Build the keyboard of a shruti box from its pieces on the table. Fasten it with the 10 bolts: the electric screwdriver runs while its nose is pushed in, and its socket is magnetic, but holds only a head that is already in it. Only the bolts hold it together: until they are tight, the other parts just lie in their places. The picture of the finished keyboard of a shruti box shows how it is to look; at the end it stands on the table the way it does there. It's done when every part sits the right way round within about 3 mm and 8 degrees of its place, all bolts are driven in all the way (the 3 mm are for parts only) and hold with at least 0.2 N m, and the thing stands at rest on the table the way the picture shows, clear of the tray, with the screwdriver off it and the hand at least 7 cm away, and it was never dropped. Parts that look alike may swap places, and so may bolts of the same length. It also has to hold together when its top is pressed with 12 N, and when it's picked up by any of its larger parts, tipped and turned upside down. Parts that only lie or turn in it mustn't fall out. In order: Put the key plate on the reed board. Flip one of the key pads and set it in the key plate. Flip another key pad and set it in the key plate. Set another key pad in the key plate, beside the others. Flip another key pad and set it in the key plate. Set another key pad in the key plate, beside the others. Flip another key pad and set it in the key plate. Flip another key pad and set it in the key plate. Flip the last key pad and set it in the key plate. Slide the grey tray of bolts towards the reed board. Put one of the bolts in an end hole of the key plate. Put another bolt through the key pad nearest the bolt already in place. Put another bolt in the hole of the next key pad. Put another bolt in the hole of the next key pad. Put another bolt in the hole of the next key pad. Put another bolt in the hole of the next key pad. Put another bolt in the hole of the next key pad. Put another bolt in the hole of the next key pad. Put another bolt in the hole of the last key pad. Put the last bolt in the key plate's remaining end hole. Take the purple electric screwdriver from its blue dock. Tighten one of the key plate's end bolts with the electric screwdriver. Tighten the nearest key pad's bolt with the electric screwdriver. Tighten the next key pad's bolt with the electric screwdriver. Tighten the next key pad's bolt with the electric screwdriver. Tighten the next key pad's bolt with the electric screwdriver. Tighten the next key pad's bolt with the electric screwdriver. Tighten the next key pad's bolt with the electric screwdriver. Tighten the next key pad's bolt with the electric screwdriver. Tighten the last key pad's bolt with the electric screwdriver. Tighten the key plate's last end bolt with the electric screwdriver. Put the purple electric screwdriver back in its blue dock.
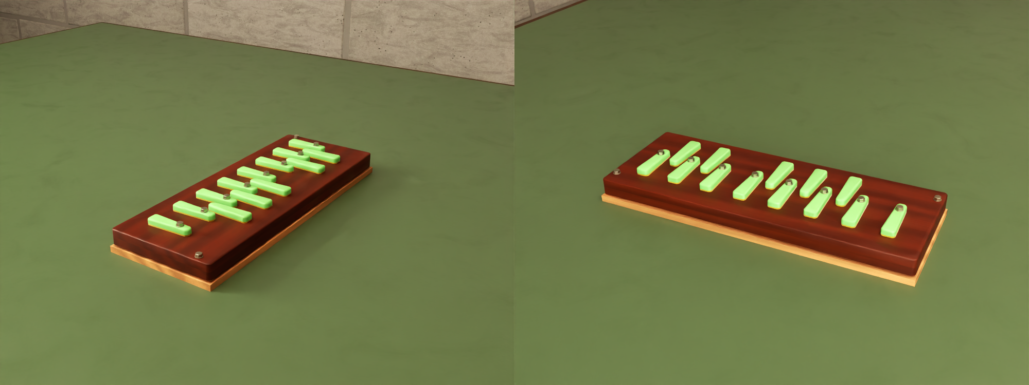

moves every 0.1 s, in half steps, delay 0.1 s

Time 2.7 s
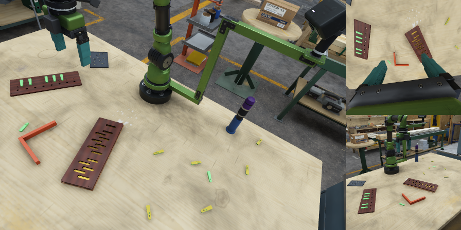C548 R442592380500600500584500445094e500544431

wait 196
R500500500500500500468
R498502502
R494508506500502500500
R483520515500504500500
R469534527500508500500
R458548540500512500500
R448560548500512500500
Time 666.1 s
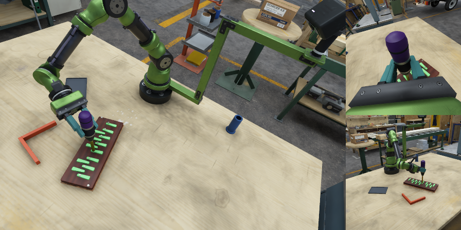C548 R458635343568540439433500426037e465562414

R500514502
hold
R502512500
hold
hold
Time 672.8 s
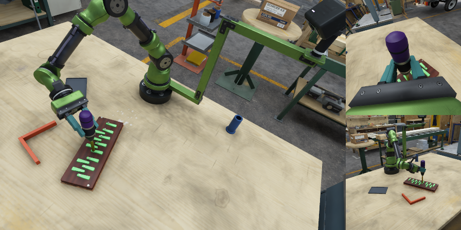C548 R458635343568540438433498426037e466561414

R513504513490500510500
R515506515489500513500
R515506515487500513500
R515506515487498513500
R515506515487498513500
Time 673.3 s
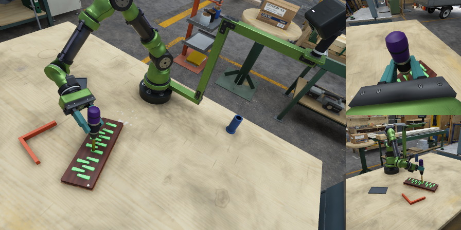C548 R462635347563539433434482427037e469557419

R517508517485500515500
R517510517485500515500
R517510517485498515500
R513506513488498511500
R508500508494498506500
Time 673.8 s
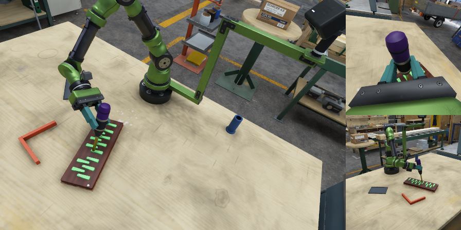C548 R466637352558537427438463431037e472555422

R504494504
R502486500
R496480498504502498500
R492482496508502496500
R486486495514502491500
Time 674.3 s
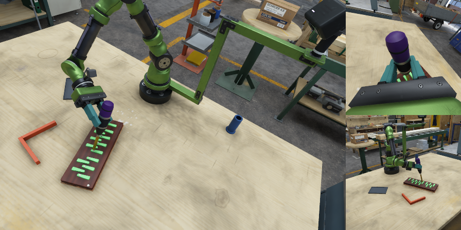C548 R466634352558538428438462431037e474553423

R482492493519502487500
R482494493519500485500
R482494493517500485500
R480494493517502483500
R480492491515502483500
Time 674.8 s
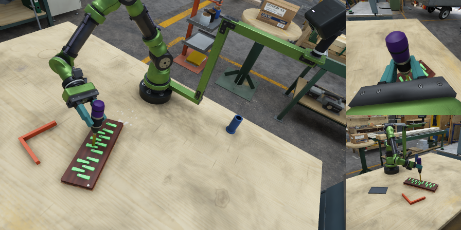C548 R462632350562543434435481427037e473555421

R482492491511500483500
R486494493507498484500
R490496494504500490500
R494496496502500496500
hold
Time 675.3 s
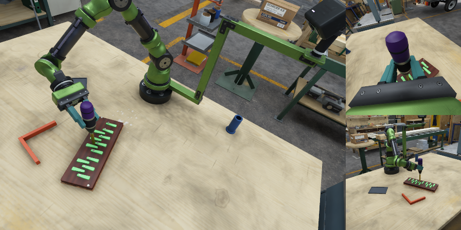C548 R457631348568540438433498426037e468559418

R500498500500500498500
hold
hold
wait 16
R500498502
R502498504
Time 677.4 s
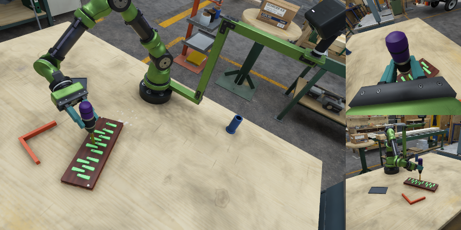C548 R457631348568540438433499426037e467559418

R506498506
R511500512
R511502514
R506502510
R504502504
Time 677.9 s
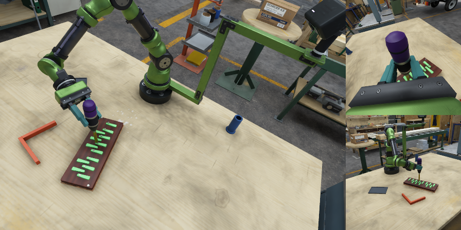C548 R459631351568540438433499426037e469557419

R502502502
R502502500
hold
hold
hold
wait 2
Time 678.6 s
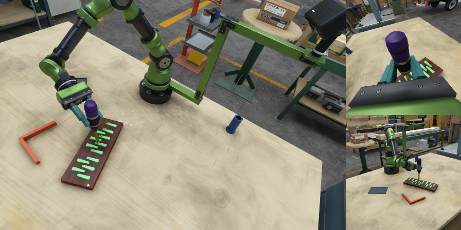C548 R460632351568540438433499426037e469557419

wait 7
R498500500
R498502500
R500504500
R500504500
hold
R500504502
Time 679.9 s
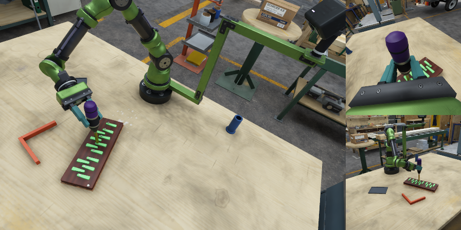C548 R459632351568540438433499426037e468558419

R500506500
R500506500
R500506500
hold
hold
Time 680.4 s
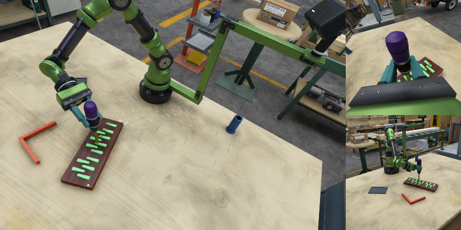C548 R459633351568539438433500426037e468558419

R502506500
hold
hold
hold
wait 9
R500506500
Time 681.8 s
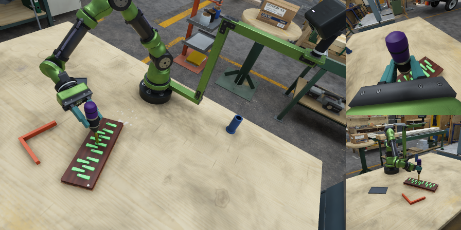C548 R459633351568540438433500426037e468558418

hold
hold
R502506500
hold
hold
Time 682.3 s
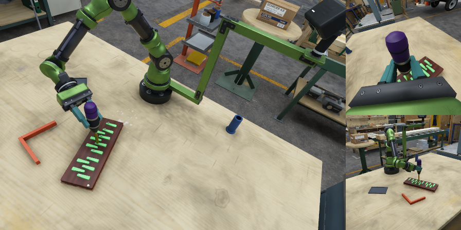C548 R459634351568539438433500426037e468558418

R500506500
hold
hold
R502506500
R502508500
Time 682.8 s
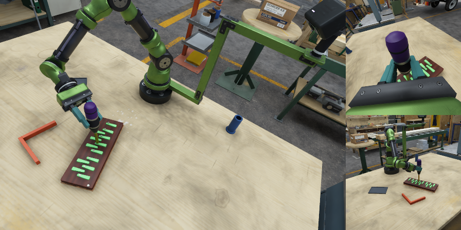C548 R459634351568539438433500426037e467559418

hold
hold
hold
hold
hold
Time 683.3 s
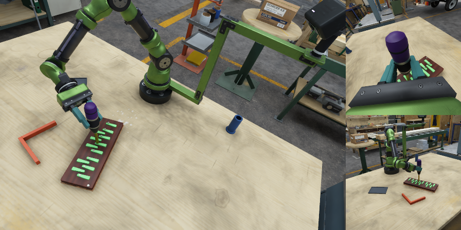C548 R459634351568539438433500426037e467559418

hold
Re506500490
hold
R500506500
R500508500
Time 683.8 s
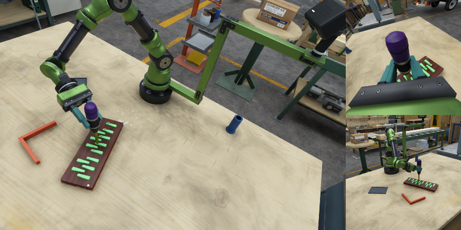C548 R459634351568539438433500426037e468559417

R500510500
hold
R502510500
hold
R502512500
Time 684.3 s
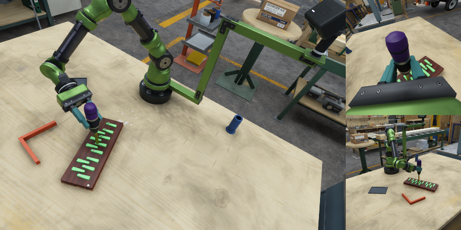C548 R459635351568539438433500426037e468559417

hold
hold
hold
hold
hold
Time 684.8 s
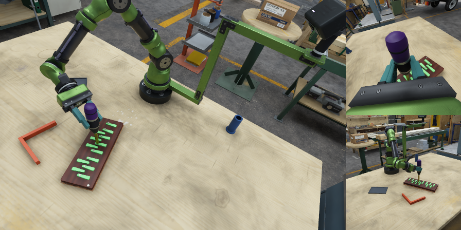C548 R459635351568539438433500426037e468559417

hold
hold
hold
hold
hold
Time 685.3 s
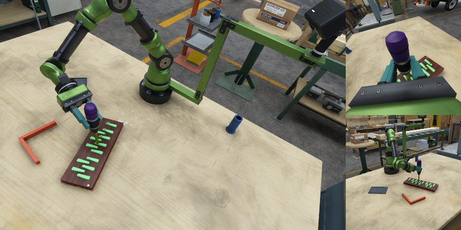C548 R459635351568539438433500426037e468559417

hold
R502512500
hold
hold
hold
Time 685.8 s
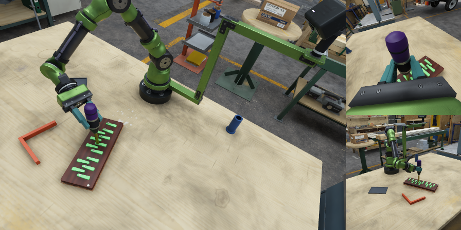C548 R459635351568539438433500426037e467559417

R502510500
hold
hold
hold
R502510500
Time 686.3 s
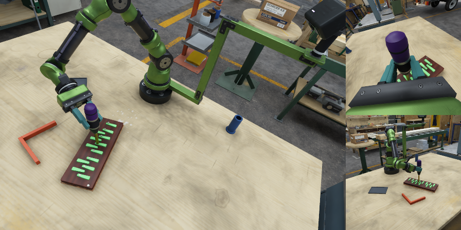C548 R459635351568539438433500426037e467559417

hold
hold
hold
hold
hold
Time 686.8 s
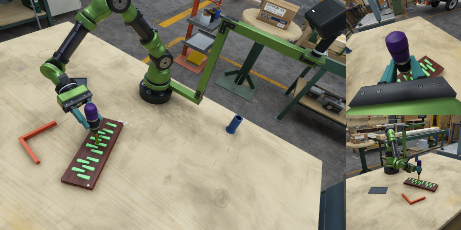C548 R459635351568539438433500426037e467559417

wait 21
R502506502
R504502502498500504500
R508500506496500506500
R510500510492500508500
R513502513490500510500
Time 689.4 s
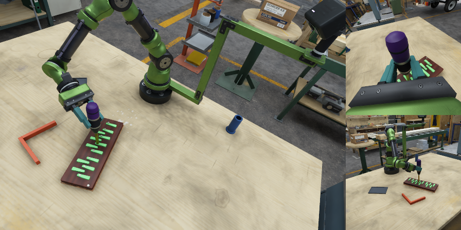C548 R461635352566540437433494426037e469557418

R515504513488500511500
R515506515486500511500
R515506515487498513500
R517506515487500513500
R517506515487500513500
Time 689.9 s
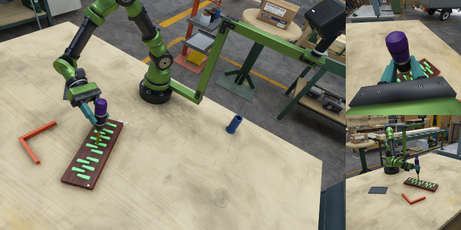C548 R464635356563539433435479427037e472555421

R519508517485498515500
R519510517485500515500
R515506513486500511500
R508500508492498506500
R504494504496498502500
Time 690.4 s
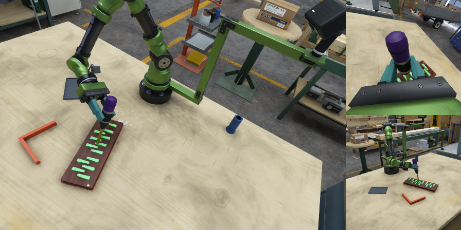C548 R468637360557537427438461432037e475552425

R502486502
R498480500502500498500
R494480498508500496500
R488484495514502493500
R484490493518502489500
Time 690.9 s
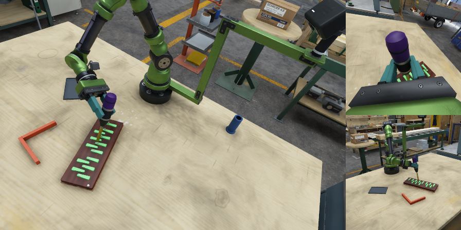C548 R467633360558540429437467430037e477551425

R482494493519502487500
R480494491519502485500
R480494491517500483500
R480494493515500483500
R480494493511500483500
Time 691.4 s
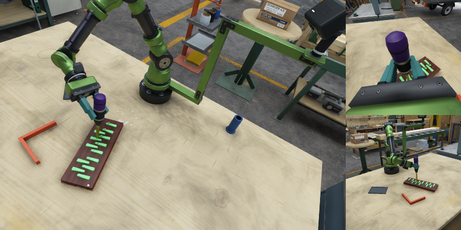C548 R462632358563543436434487426037e475553423

R484492493509500484500
R490494496505500488500
R494496496502500494500
hold
R500498500500500498500
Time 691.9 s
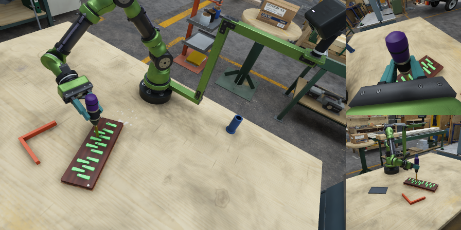C548 R459631356568540438433499426037e470556421

hold
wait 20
R502500504
R506500508
R511500512
R511502512
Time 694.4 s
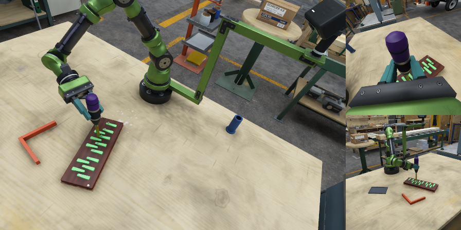C548 R460631357568540438433499426037e471556421

R506504510
R502504506
R500502502
hold
hold
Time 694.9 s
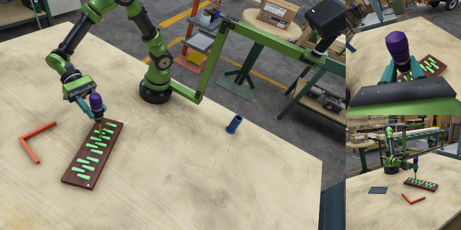C548 R461632359568540438433499426037e471555422

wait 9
R500500500
R500502500
R500502500
R500502500
R500502500
R500504500
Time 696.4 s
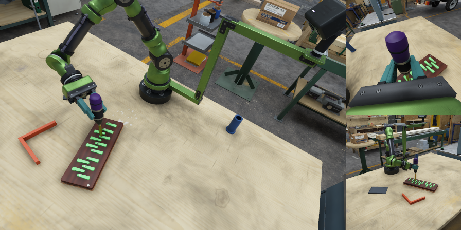C548 R461633359568540438433499426037e471555421

hold
hold
R500504500
R500506500
R500506502
